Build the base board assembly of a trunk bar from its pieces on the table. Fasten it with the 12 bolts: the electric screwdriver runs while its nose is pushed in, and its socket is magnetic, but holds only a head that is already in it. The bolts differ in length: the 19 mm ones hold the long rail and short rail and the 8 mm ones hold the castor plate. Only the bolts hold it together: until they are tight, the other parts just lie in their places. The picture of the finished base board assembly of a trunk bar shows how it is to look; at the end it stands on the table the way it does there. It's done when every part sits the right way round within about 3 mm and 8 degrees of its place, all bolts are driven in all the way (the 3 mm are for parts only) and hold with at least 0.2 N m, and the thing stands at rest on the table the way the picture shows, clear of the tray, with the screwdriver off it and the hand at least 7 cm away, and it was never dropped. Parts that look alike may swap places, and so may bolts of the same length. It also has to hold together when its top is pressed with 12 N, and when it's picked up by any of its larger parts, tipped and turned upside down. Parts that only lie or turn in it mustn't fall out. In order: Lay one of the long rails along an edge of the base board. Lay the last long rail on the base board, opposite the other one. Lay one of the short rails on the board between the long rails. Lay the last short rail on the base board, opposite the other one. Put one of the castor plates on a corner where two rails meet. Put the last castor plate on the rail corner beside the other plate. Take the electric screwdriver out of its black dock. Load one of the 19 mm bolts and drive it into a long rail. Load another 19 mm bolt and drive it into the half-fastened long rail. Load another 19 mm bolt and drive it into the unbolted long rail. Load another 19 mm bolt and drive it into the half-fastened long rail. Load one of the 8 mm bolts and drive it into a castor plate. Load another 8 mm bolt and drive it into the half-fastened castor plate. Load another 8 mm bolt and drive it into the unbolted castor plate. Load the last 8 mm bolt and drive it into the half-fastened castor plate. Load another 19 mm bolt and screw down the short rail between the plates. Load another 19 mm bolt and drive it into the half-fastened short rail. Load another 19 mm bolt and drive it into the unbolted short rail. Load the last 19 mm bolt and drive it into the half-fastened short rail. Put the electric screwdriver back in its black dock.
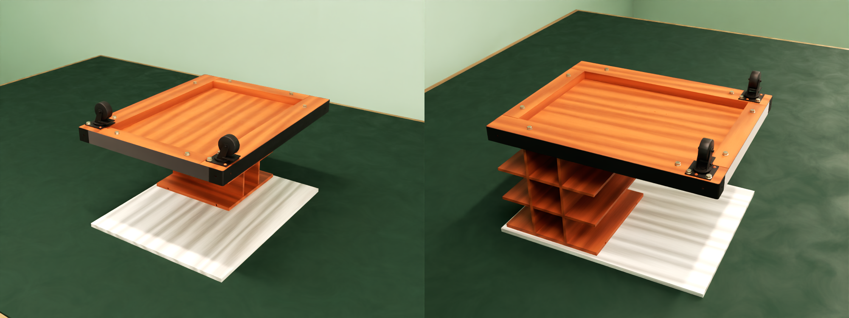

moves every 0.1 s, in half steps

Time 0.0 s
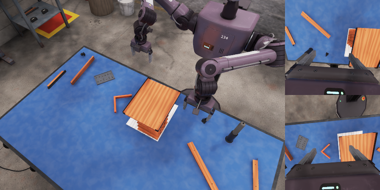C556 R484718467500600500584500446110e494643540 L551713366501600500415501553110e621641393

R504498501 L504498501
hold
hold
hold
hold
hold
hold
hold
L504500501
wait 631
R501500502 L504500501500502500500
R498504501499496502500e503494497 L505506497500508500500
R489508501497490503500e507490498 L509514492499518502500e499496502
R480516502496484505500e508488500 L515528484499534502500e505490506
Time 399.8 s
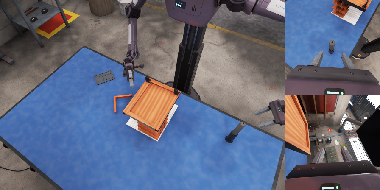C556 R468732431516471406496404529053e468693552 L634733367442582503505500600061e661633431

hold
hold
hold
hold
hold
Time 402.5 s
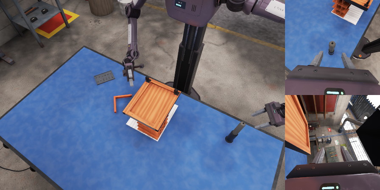C556 R468732432516471406496404529053e468693552 L630739367442582503505500600061e660634430

L464554502
L464552502
L465548504
L465546506
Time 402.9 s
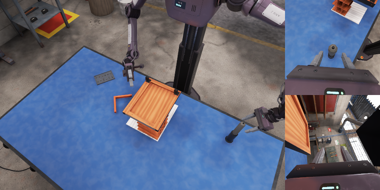C556 R468732431516471406496404529053e468693552 L622751367442582503505500600061e656640426

L469542505
L472538504
L476530503
L482522503
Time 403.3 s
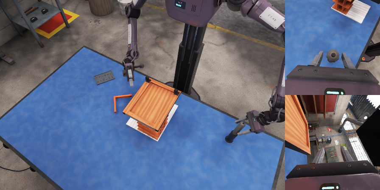C556 R468732432516471406496404529053e468693553 L617759367442582503505500600061e652645423

L488516505
L491512503
L493506502
L498502501
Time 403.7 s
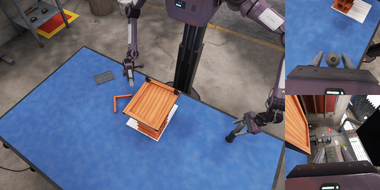C556 R468732432516471406496404529053e468693553 L615762367442582503505500600061e651648422

L499500502
hold
L499498504501500498460
L499498504500500500460
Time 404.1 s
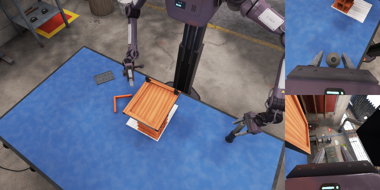C556 R468732432516471406496404529053e468693553 L615762367443582503504500600061e651648422

L499498502500500500460
L499498502
L499496504500500500460
L499498504500500500464
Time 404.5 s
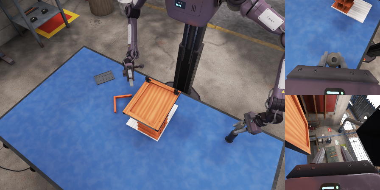C556 R468732431516471406496404529053e468693553 L615762367443582503504500600030e651648422

hold
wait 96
L499492504
R500500506503498503500 L499482504
R498502512506494508500 L499464502
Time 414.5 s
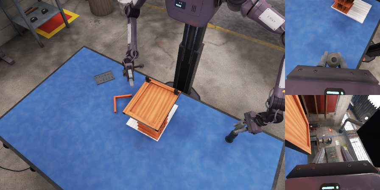C556 R468732432517473405498404527053e467692553 L615760367443582503504499600030e651647423

R497506518511490514500 L499442502
R497510522515488519500 L501430502
R498514529519484527500 L499428502
R496516534522480530500 L499430504
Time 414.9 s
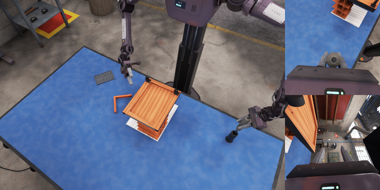C556 R467735437531489405512402515053e458684556 L615746367443582503504500600030e657639426

R495518536526480531500 L499430502
R495522536526480533491 L498430501
R493522538526478533500 L492430506
R491522537526478533477 L478436510
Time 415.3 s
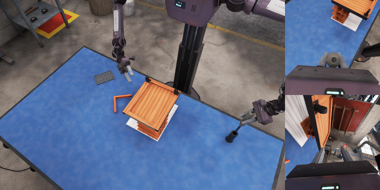C556 R466739444544517412535406500053e446670559 L614731367443582503504500600030e661632431

R490524539526478533500 L452446519
R490526539526478533469 L429456529
R487528538526480533500 L414462537
R487528538526480533491 L407466537
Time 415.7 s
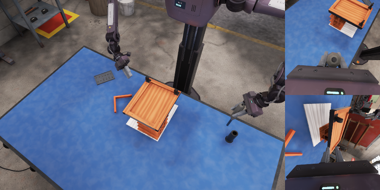C556 R464746452549545425558419490011e440659559 L598722374443582503504500600030e664629435

R488530538526478533500 L406466536499500502500
R486530540528478533500 L407466537
R487532538528478533500 L407468537
R487534538526480533500 L407470537
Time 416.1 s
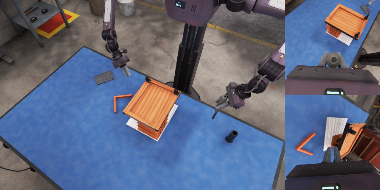C556 R461753460545570445578439487010e438654557 L577716381443582503504500600030e663629434

R486534540526480531500e490492476 L407470537
R483534541526478533500 L407472537
R482534538526478533500 L406474536
R486536540528480533500 L406474536
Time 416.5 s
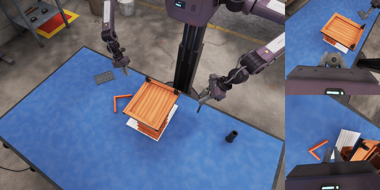C556 R457761469533588467592462491010e436653553 L556711389443582503504500600030e658633427

R484536539526480533500 L406474534e456520453
R482536538526480533500 L406474534
R481536536526480533500 L407476537
R484534533522482530500 L409478539e436520449
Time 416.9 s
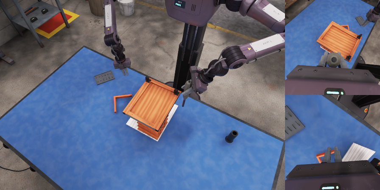C556 R453769477513599489599487501010e436656546 L535706396442582503504500600030e648638418

R485526529520484525500e500518465 L409480539
R491518524515488519500 L407480537
R492512514509494513500 L406482536
R499510510507496506500 L406484536
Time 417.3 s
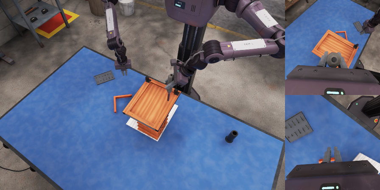C556 R451773480502600499600498507010e436659541 L517703403443582503505500600030e631641407

L404482536
R501498502 L406484536
L406488536
L407488537
